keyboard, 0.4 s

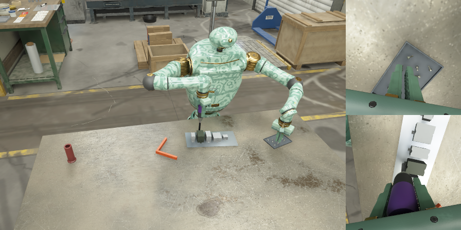R 174 909 1254, 0 100 0, 47 0 -88, 37. L 645 1049 1178, -1 100 0, -74 0 67, 7. Base. Camera 1090, 1 59 80, 100 -1 0

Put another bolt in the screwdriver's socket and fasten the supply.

R> x16 L> f5 w1 e1
